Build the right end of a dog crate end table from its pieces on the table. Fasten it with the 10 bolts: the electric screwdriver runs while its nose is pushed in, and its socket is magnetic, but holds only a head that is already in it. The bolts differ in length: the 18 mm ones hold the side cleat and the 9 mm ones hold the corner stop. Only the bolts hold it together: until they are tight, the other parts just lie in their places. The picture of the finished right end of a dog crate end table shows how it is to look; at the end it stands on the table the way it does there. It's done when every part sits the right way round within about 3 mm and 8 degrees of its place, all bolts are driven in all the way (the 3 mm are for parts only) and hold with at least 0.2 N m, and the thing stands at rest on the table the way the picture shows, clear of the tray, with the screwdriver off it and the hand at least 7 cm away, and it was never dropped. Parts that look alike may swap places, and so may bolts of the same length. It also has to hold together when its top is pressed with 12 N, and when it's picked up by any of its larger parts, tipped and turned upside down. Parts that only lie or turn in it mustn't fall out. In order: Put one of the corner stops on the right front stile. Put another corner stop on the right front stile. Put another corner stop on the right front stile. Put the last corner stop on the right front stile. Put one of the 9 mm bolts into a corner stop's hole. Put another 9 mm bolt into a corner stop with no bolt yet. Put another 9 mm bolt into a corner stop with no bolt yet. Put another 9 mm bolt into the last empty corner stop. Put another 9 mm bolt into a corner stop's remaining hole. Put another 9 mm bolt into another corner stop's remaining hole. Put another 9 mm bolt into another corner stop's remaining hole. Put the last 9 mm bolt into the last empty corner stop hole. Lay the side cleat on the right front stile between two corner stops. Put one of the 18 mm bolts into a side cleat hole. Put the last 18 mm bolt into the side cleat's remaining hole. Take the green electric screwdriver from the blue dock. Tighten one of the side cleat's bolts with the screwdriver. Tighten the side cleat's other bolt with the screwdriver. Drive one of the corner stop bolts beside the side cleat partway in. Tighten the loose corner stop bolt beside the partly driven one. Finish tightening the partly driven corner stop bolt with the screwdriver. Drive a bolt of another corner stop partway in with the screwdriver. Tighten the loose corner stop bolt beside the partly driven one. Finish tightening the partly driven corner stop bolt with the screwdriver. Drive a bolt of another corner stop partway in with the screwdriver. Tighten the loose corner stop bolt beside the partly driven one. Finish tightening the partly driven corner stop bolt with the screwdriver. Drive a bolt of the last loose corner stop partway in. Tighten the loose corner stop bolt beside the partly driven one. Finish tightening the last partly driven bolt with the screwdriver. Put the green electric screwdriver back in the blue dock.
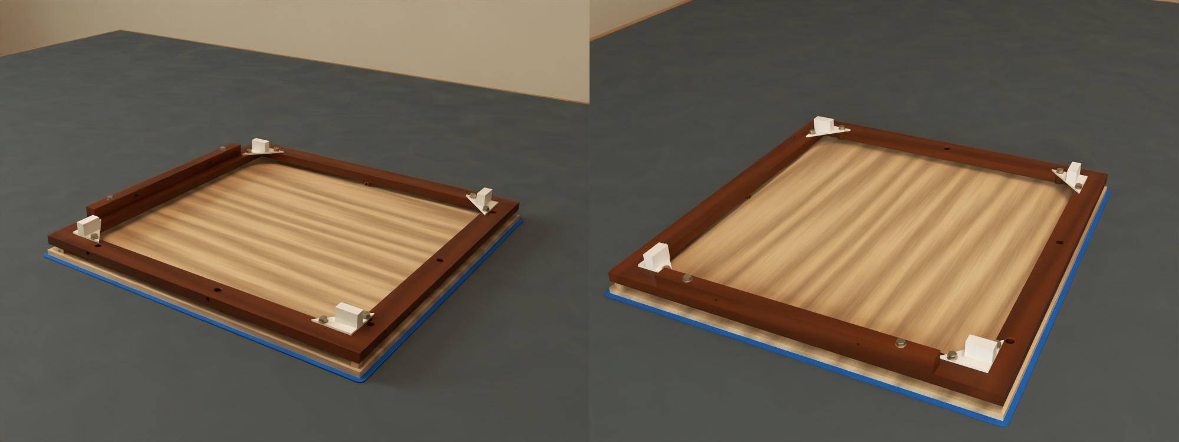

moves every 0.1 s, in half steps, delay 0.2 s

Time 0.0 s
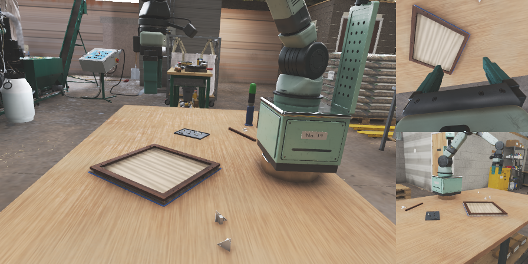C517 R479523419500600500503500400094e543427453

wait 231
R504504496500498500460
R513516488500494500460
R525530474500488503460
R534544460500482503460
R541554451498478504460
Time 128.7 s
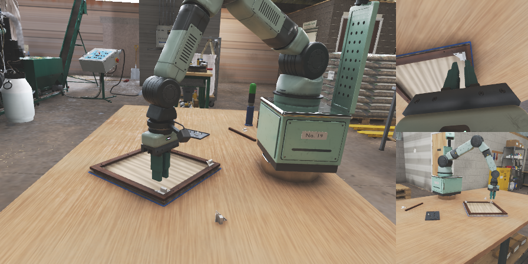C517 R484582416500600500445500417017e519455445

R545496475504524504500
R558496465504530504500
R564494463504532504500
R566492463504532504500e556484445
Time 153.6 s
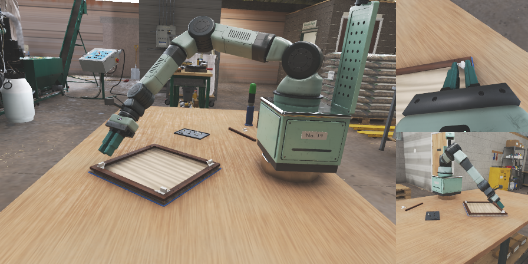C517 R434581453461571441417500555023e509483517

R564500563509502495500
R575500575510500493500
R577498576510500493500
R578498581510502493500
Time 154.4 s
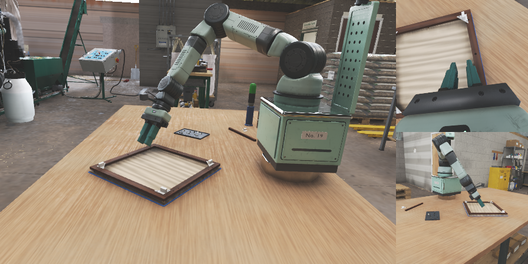C517 R463581482466581452418499557024e524469534

R576502582510502490500
R572500580509502492500
R574498579509502492500
R575498578510500490500
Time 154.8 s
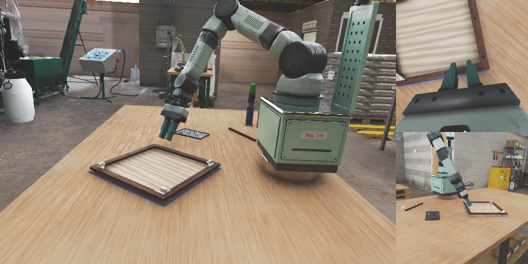C517 R479581499470586459419500558024e534461540

R575500578512500492500
R576502579510502493500
R578500581509502492500
R579500582510502490500
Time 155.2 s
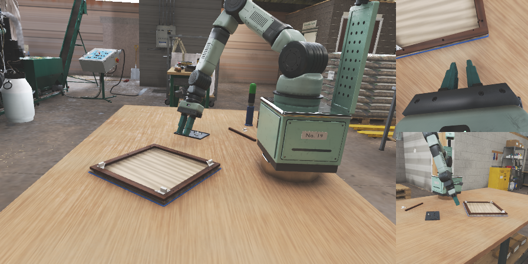C517 R496581516474591466419499559024e544455544

R576500579512502492500e543482511
R577502576512502492500
R577502576509502492500
R578500581509502492500
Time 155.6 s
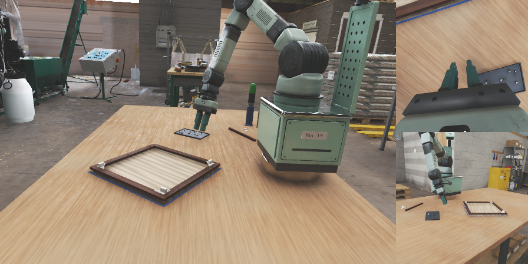C517 R513581534479594473420499560024e555450547

R578500581510502490500
R579500576510500490500
R581500578510500490500
R578498578510502493500
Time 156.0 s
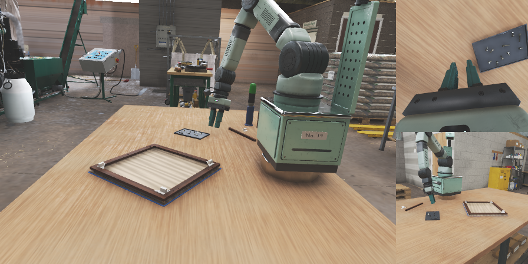C517 R530581551485597480421500561024e563448549

R575498578510502493500
R575498578510502490500
R575500578510502490500
R578500581510502490500
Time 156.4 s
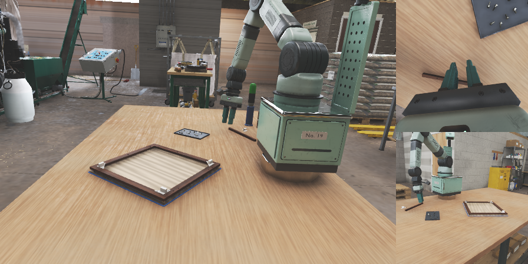C517 R547581568490599488422500562024e571447551

R578500578509502492500
R579498579510502493500
R579500576510502493500
R560514559507502493500
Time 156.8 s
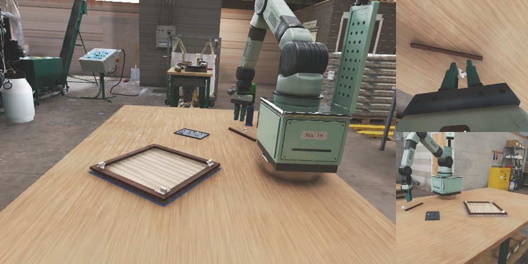C517 R564580585496600495423500563024e576448554

R533532535506500495500e512532522
R515532516503500497500
R504514504
hold
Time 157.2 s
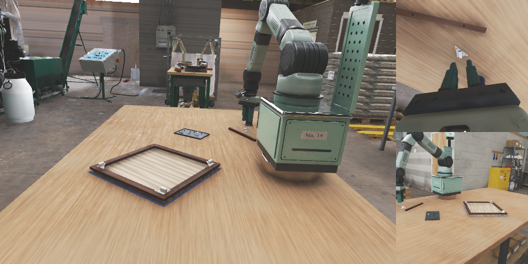C517 R575585596500600500423500564024e581453558

hold
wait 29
R499506499
R497516494500504500500
R497524491500506500500
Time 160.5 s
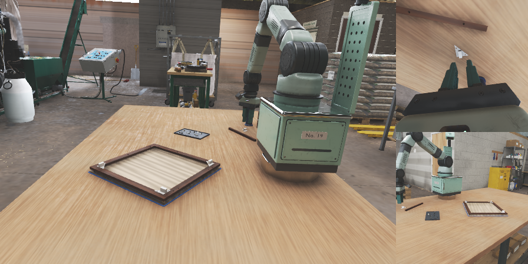C517 R575586596500600500423500564024e582455559

R499528490500506500500
R500528494500504500500
R499526499
R497524500
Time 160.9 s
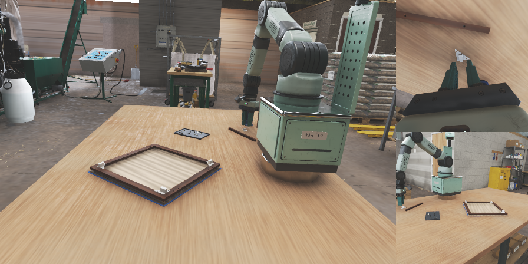C517 R574590595500600500425500567024e581458560

hold
hold
R500500500500500500476
hold
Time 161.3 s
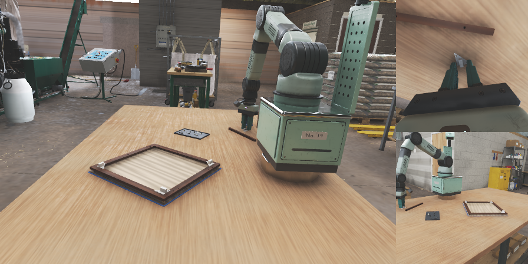C517 R574595595500600500426500567024e580461562

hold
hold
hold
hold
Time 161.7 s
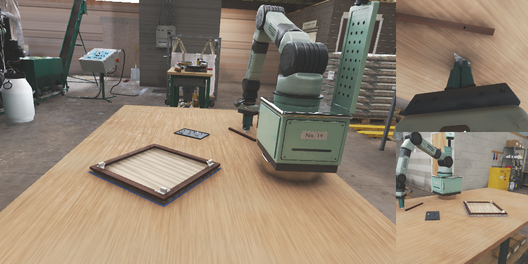C517 R574595595500600500426500567007e580461562

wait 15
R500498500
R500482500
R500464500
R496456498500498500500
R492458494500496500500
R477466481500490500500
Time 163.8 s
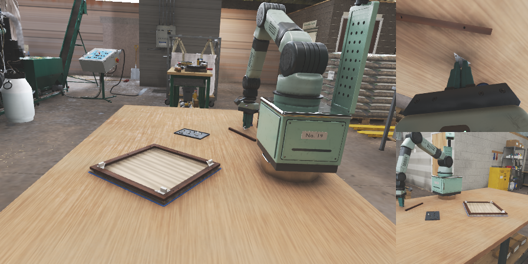C517 R574592595500600500426500567007e580458560

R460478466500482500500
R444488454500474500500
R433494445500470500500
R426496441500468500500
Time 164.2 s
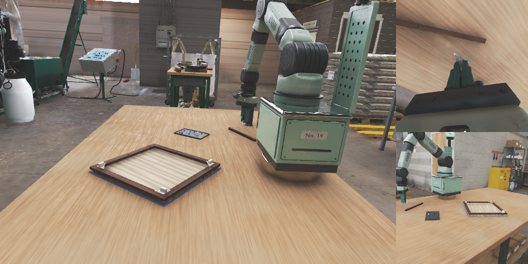C517 R570584592500600500422500563008e577451556

R421496439500466500500
R419494436499464499500
R420492435499464499500
R422494436499464501500
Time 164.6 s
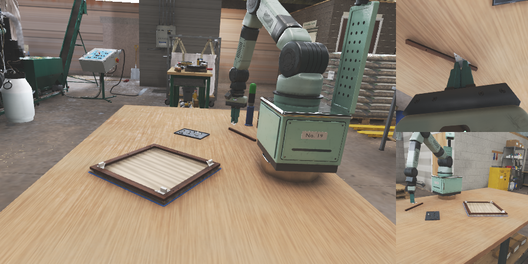C517 R553582578500600500408500540007e566447550

R422496436499464501500
R422498436500466500500
R420498435500466500500
R420494432500466500500
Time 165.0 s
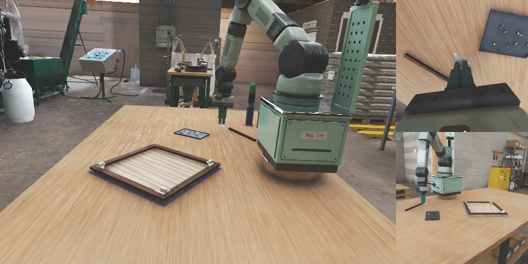C517 R536581564500600500401500514007e553445542

R419492431500464500500
R420494435500464500500
R421496442499464501500e463504466
R423496441499466501500
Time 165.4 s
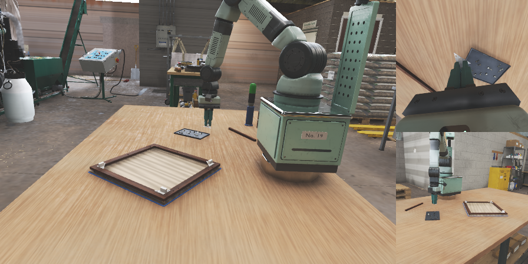C517 R521580551501600500400501491007e540444531

R422496436500466500500
R423496435500464500500
R423494435500464500500
R423496435500464500500e469512466
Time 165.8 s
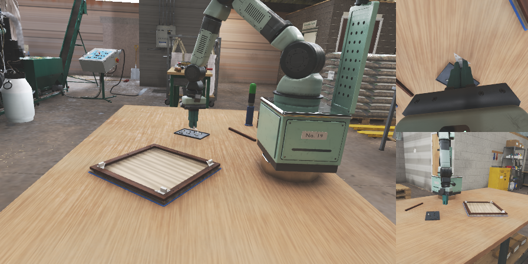C517 R501579536500600500408500462007e532445523

R423496432500464500500
R422496434500466503500
R420496435500466503500
R426496438500468500500
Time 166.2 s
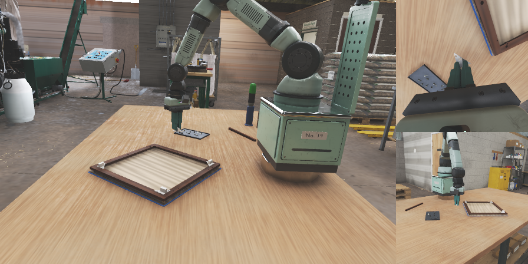C517 R485578521501600500422501438007e524448514

R437500447500472500500
R452516460500478500500
R470532476500486500500
R485542487499492501500
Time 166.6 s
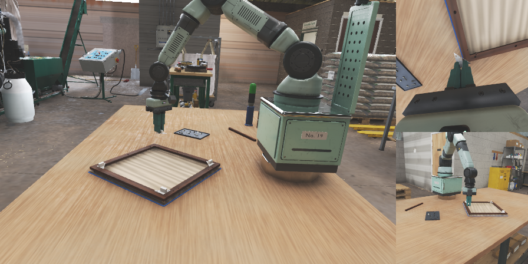C517 R470577509500600500437500422007e518453507

R496542496
R499528499
hold
R500500500
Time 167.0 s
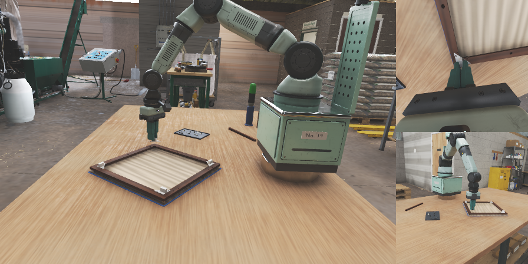C517 R465585504500600500445500417007e513461506

hold
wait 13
R500504500
R499512499501498499500
R499518499
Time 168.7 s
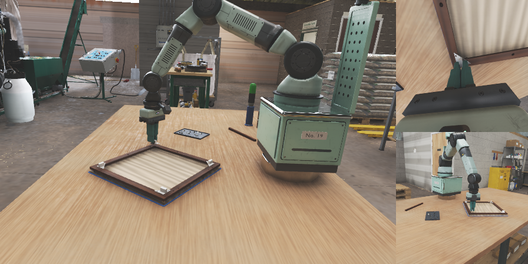C517 R465586504500600500445500417007e513461506

R500514500501500501500
R500508500
R500504500
hold
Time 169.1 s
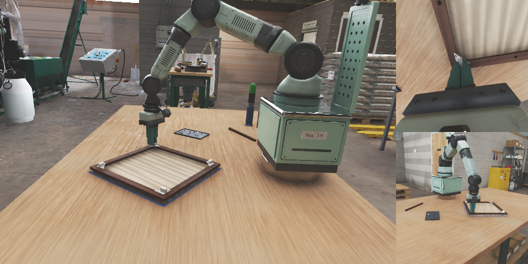C517 R464589504500600500445500416007e511464505

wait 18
R499500499
hold
hold
hold
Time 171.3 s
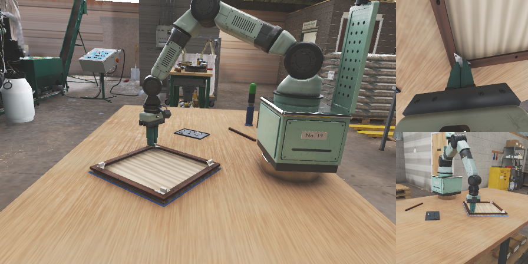C517 R464590504500600501445500417007e511464505

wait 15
R500500500500500500514
R500500500500500500510
hold
hold
hold
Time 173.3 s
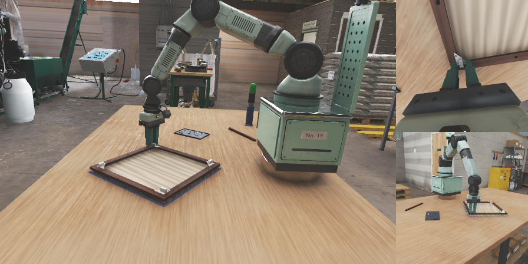C517 R464590504500600501445500417020e511464505

R500486500
R500470500e511480506
R500464500
R500464500
R500476497
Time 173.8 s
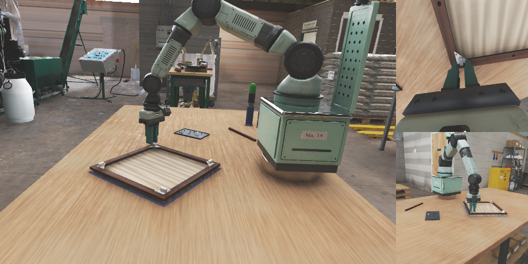C517 R464587504500600501445500416017e512462506

hold
hold
hold
hold
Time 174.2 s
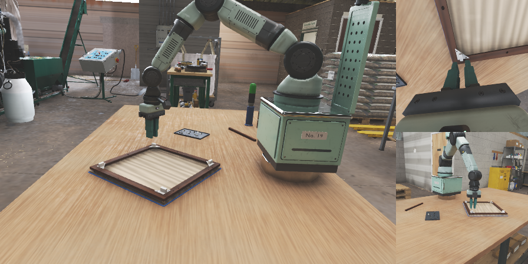C517 R464582504500600501445500416017e514458506

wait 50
R504500507500504500496
R511498517499510499500
R519498532499518499500
R527496543497526497500
R532494552497532497500
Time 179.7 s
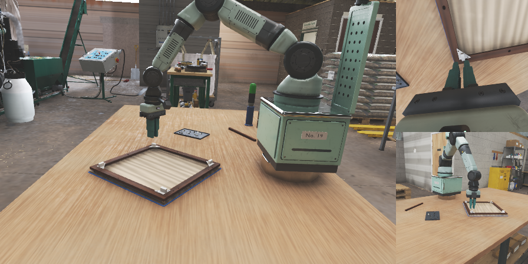C517 R465582505500600500443500418013e515458507

R535494558497534497500
R536496559497536497500
R539498557497536497500
R539496557497536497500
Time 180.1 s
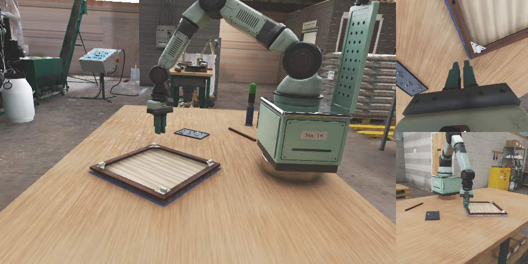C517 R472580516502600498425500434013e519455513

R539494562497536497500
R535494558496534498500
R534494554496532498500
R528496542496526498500
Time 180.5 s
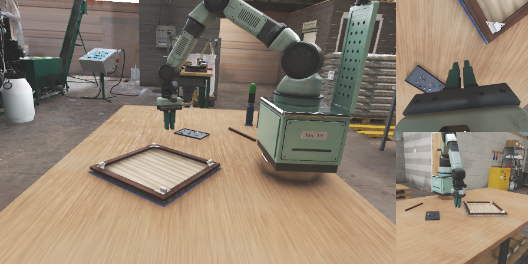C517 R480580529503600495410500456013e523454520

R517498530497518500500e519500526
R513500523499514499500
R515500522499514499500
R519498529497518500500
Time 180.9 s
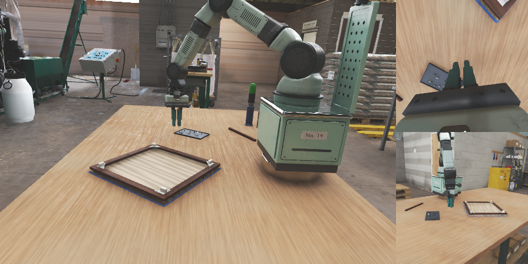C517 R486579538502600492403500474013e528453527

R525496542497524500500
R531496551497530500500
R535496555497534500500
R536496556497534500500
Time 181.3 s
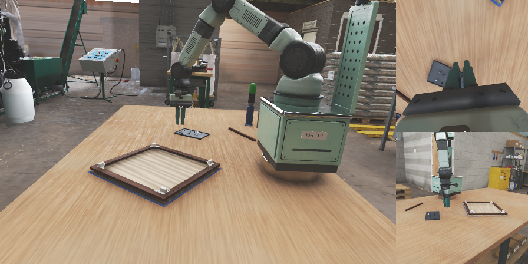C517 R490578545501599490401500489013e532453531

R536494556496536501500
R536494559496536501500
R533494559496536501500
R535494558496534501500
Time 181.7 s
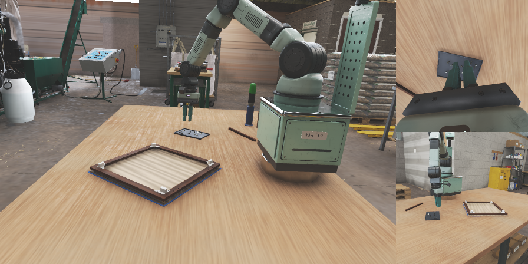C517 R498577557498599487401500515013e538453538

R532496555496532501500
R527498546497528500500
R522498532497520500500
R512498522499512501500
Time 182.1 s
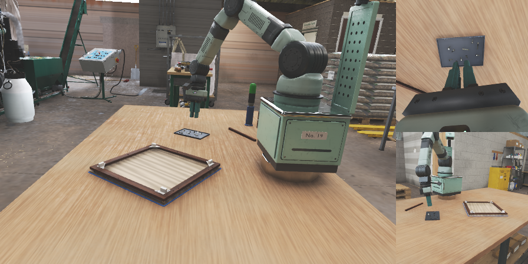C517 R505576570494599485409500540013e545454544

hold
R500500500500502500500
hold
hold
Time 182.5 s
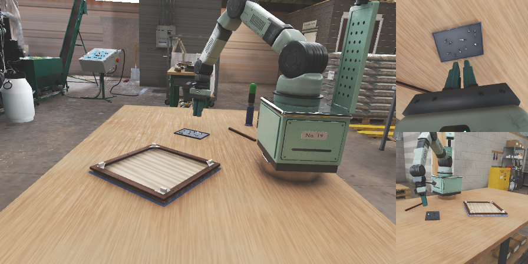C517 R508576575492598484413500549013e548455546

hold
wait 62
R499500501504498502500
R497500506508492503500
R494500508514484503500
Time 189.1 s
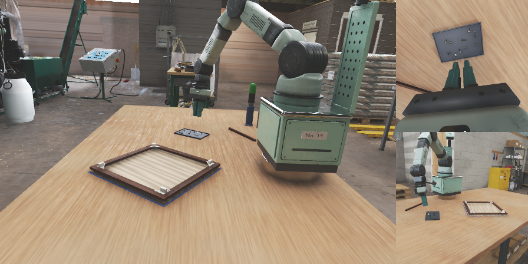C517 R508576575492598485413500550013e547454546

R490502510520478506500
R487502509524476508500
R487502509525474509500
R487500509525476509500
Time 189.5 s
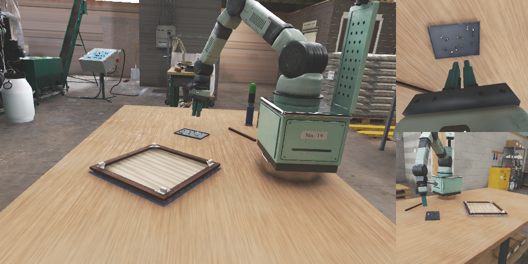C517 R506576577489599496408491538013e547453544

R488500508524478508500
R490500507520480506500
R491500505514484503500
R493500504513488502500
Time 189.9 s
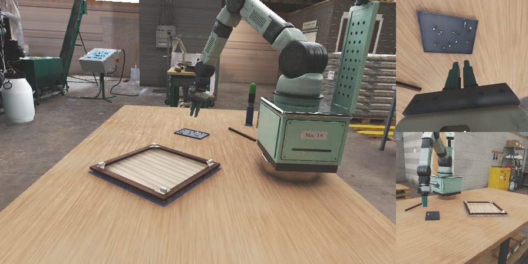C517 R503576579482598511404480518013e546450542

R494500503514488503500
R493498504517484503500
R488498505521478505500
R489498502525474507500
